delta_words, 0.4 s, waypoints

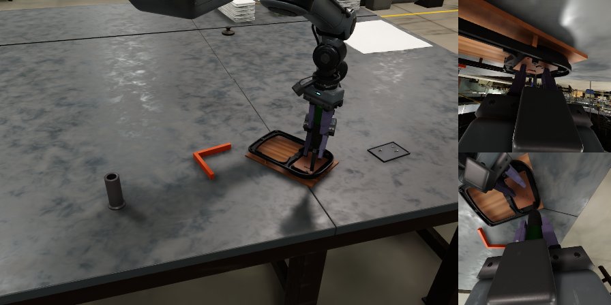R 250 575 981, -1 100 0, 65 0 -76, 31. L 265 719 1055, -25 72 -65, 93 0 -36, 34. Base. Camera 758, 0 56 83, 100 0 0

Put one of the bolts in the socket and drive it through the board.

R right 2 down 1 tipaway 0 close 31 L down 2 away 1 tipaway 0
